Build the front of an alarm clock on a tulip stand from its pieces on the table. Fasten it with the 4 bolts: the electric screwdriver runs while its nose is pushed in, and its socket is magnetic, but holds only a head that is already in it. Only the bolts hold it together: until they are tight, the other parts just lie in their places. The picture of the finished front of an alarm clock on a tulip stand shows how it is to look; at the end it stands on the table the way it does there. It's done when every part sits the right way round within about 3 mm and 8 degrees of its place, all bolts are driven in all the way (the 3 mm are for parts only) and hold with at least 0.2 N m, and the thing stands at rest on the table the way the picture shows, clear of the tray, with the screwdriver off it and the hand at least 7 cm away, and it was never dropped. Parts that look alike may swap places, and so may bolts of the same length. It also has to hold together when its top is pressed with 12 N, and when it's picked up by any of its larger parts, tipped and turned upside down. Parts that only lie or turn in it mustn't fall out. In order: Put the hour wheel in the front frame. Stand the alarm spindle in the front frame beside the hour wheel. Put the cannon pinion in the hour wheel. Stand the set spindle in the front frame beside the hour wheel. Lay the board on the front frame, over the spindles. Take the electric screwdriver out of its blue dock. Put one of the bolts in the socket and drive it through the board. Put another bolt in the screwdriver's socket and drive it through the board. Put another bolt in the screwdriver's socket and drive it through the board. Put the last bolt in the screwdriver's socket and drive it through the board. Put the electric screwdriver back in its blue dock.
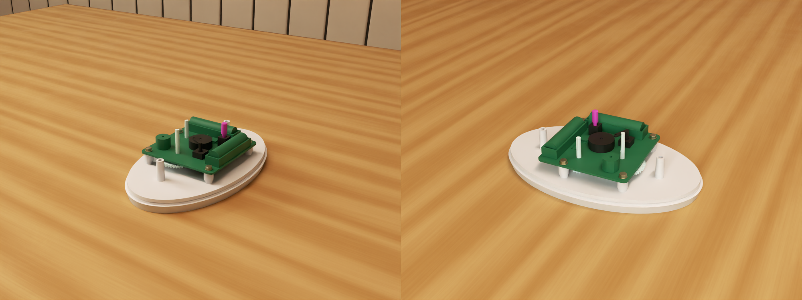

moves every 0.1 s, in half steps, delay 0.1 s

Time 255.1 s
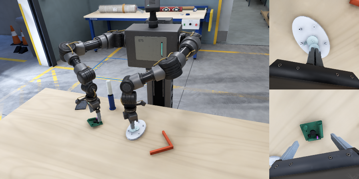C531 R425703508501600500443500582110e391606550 L485706479500600500530500404002e541613483

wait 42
L500500500500498500500
hold
L500500500500498500500
L500502498
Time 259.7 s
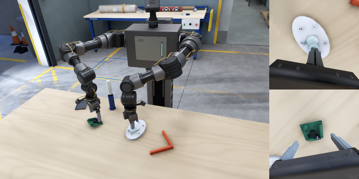C531 R425703508501600500443500582110e391606550 L485706479500600500531500405002e541613483

hold
hold
L500502500
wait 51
L500502500500502500500
L500502500500506500500
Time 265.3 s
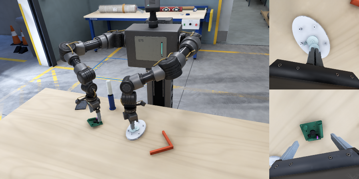C531 R425703508501600500443500582110e391606550 L485706479500600500531500405002e541613483

L500500500500510500500
L500500500500512500500
L500500500500512500500
L500500500500512500500
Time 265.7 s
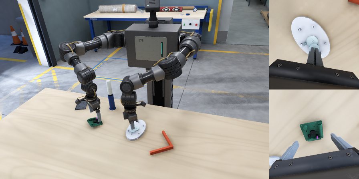C531 R425703508501600500443500582110e391606550 L485706479501600500524500403002e540612483

L500500500500512500500
L500500500500512500500
L500500500500510500500
L500500500498506500500
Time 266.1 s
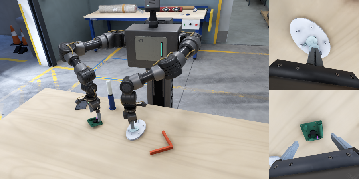C531 R425703508501600500443500582110e391606550 L485706479501600500516500401002e540612483

hold
hold
hold
hold
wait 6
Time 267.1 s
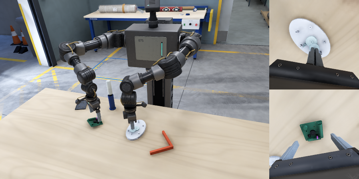C531 R425703508501600500443500582110e391606550 L485706479501600500514500401002e540612483

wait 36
L500500500500504500500
L500500500500510500500
L500500500500512500500
L500500500500514500500
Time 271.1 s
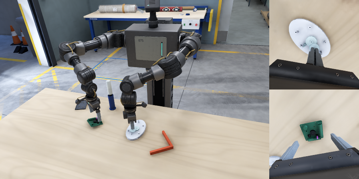C531 R425703508501600500443500582110e391606550 L485706479501600500510500401002e540612483

L500500500500514500500
L500500500500514500500
L500500500500514500500
L500500500500514500500
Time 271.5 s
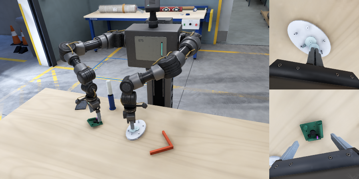C531 R425703508501600500443500582110e391606550 L485706479501600500500500400002e540611483

L500500500500510500500
hold
hold
hold
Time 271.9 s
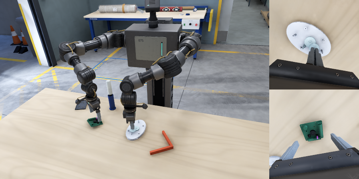C531 R425703508501600500443500582110e391606550 L485706479501600500495500400002e540611483

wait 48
L500500500500498502500
L500498502500496502500
hold
L500498500500500500500
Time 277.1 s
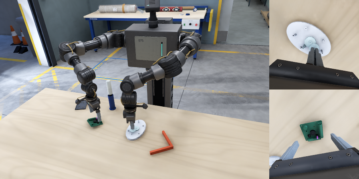C531 R425703508501600500443500582110e391606550 L485706479500600500496500400002e540611483

L500500500500506500500
L500500500500510500500
L500500500500512500500
L500500500500512500500
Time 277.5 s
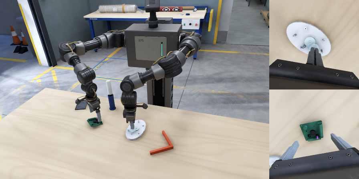C531 R425703508501600500443500582110e391606550 L485706479500600500492500400002e540610483

L500500500500512500500
L500500500500510500500
hold
hold
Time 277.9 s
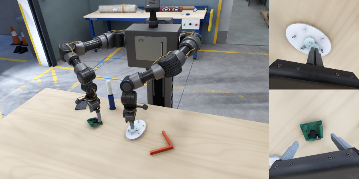C531 R425703508501600500443500582110e391606550 L485706479500600500484500401002e540610483

hold
hold
hold
hold
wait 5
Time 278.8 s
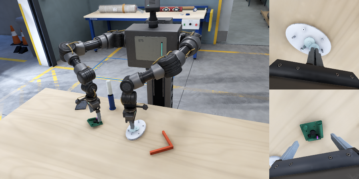C531 R425703508501600500443500582110e391606550 L485706479500600500484500401002e540610483

hold
hold
hold
hold
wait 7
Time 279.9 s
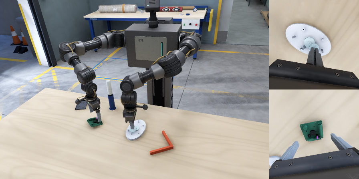C531 R425703508501600500443500582110e391606550 L485706479500600500484500401002e540610483

hold
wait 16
L500500500500504500500
L500500500500508500500
L500500500500510500500
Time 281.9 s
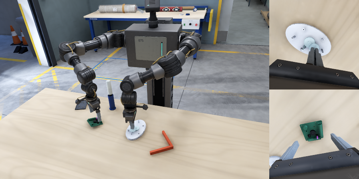C531 R425703508501600500443500582110e391606550 L485706479500600500483500402002e540610483

L500500500500512500500
L500500500500512500500
L500500500500510500500
L500500500498508500500
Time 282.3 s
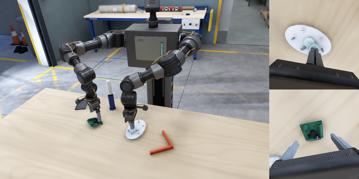C531 R425703508501600500443500582110e391606550 L485706479500600500475500403002e540609483

hold
hold
hold
L502500500500496500500
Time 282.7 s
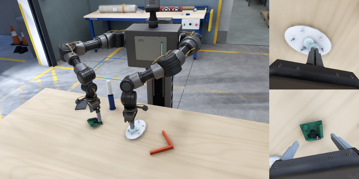C531 R425703508501600500443500582110e391606550 L485706479500600500472500404002e540609483

L502500500500492500500e498496500
L502500500500490500500
L500500500500490500500
hold
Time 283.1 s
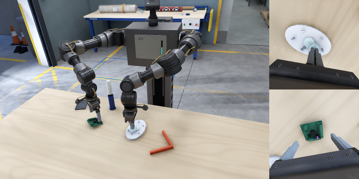C531 R425703508500600500443500582110e391605549 L485706479500600500479500402002e539609484

L500500500500496500500
hold
hold
hold
hold
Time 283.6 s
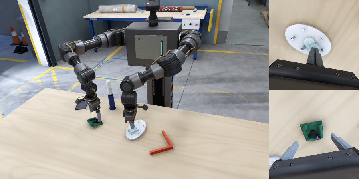C531 R425703508501600500443500582110e391605549 L485706479500600500480500402002e539609484

hold
hold
hold
hold
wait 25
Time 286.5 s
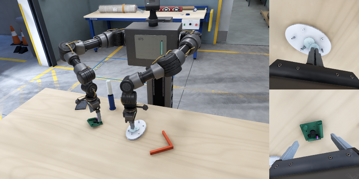C531 R425703508501600500443500582110e391605549 L485706479500600500480500402002e539609484

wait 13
L500500500500502500500
L500500500500504500500
L500498500500508500500
L500498500500510500500
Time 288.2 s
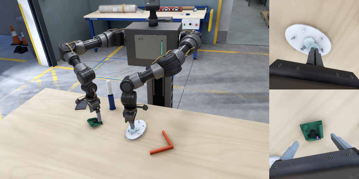C531 R425703508501600500443500582110e391605549 L485706479500600500477500403002e539609484

L500500502500510500500
L500500502500508500500
L500500500
L500500500500500500500
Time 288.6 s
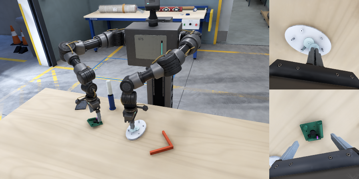C531 R425703508501600500443500582110e391605549 L485706479501600500472500404002e539609484

L500500498500496500522
hold
hold
hold
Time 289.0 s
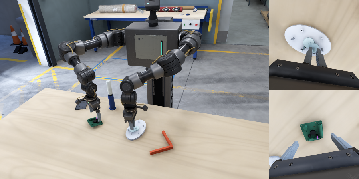C531 R425703508501600500443500582110e391605549 L485706479501600500474500403024e539609484

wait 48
L500498502
L498486502502502502500
L494472505504504504506
L485460514511512511500
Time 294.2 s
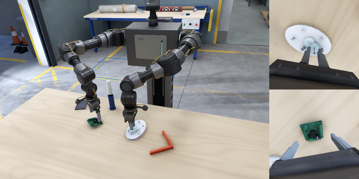C531 R425703508501600500443500582110e391605549 L485704479500600501473501404024e540607483

L474458525518520518500
L461464534525530530500
L452476541530538537500
L446496546533540543500
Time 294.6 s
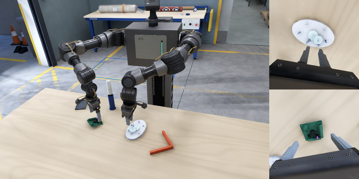C531 R425703508501600500443500582110e391605549 L478697485486598516457508410030e547606480

L444514546531540547500
L448532546529538547500
L454542543525534548500
L465546532518524538500
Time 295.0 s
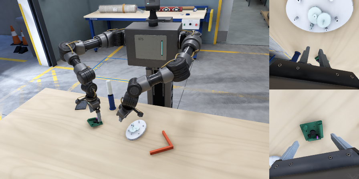C531 R425703508501600500443500582110e391605549 L468700494465583543431507428030e550620479

L476540521511514525500
L485530514506508516500
L495516507
L500508502
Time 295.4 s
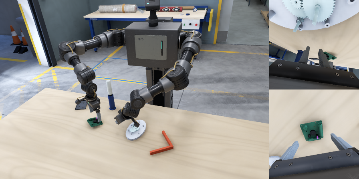C531 R425703508501600500443500582110e391605549 L463707498457573552423500436030e549628481

hold
hold
hold
hold
hold
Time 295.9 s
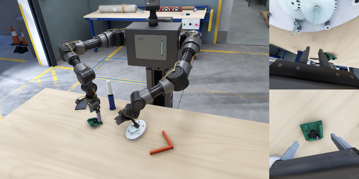C531 R425703508501600500443500582110e391605549 L463708498456573552423500436030e549628481

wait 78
L500498500
L504488498500498496500
L507474493499492490500e503468492
L516462484496482478500
L526456479493474469500
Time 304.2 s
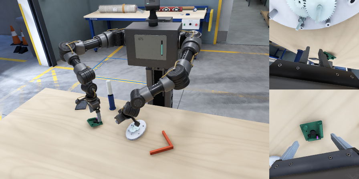C531 R425703508501600500443500582110e391605549 L465703496459577548428505431030e550622479

L533460472490466461500
L539466466488460457500
L540480464486458457500
L543490465482456458492
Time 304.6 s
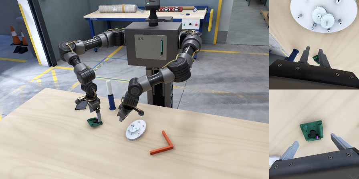C531 R425703508501600500443500582110e391605549 L472696490472591532452516414030e550612478

L543502465480454460500
L543510465478452462500
L541520466477454468500
L535528470477458472500
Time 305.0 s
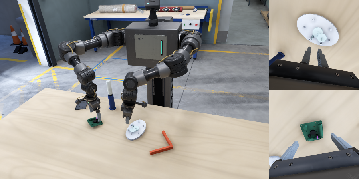C531 R425703508501600500443500582110e391605549 L481698483490599511487510401022e545608480

L528532477482468480500
L517532486489480487500
L509528493493490493500e485510510
L506522497
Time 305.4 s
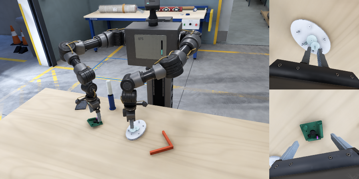C531 R425703508501600500443500582110e391605549 L485705479499600501505501400022e541611483

L502512500
L500506500500500500500
hold
hold
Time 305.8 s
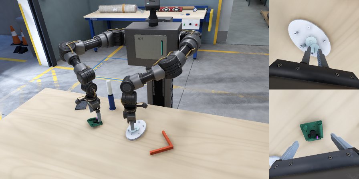C531 R425703508501600500443500582110e391605549 L485706479500600500505500400022e540612483

L500500500
hold
hold
hold
hold
hold
hold
L500500500
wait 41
L500500500500500500478
hold
hold
hold
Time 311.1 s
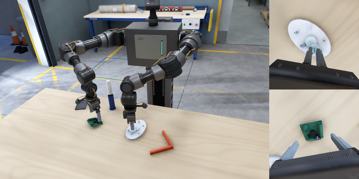C531 R425703508501600500443500582110e391605549 L485706479500600500505500400003e540612483

hold
L500498502
hold
hold
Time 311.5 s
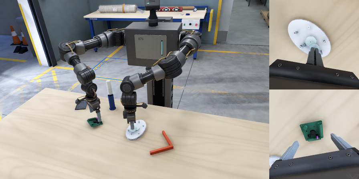C531 R425703508501600500443500582110e391605549 L485706479500600500505500400002e540612483

hold
L502498500500506500500
L502498500500512500500
L500498500500512500500
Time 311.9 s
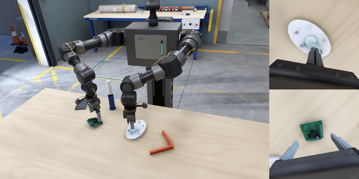C531 R425703508501600500443500582110e391605549 L485706479500600500501500400002e540611483

L500500500500512500500
L500500500500512500500
L500500500500512500500
hold
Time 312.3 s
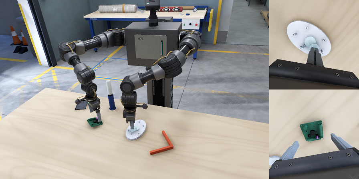C531 R425703508501600500443500582110e391605549 L485706479500600500492500400002e540611483

hold
hold
hold
hold
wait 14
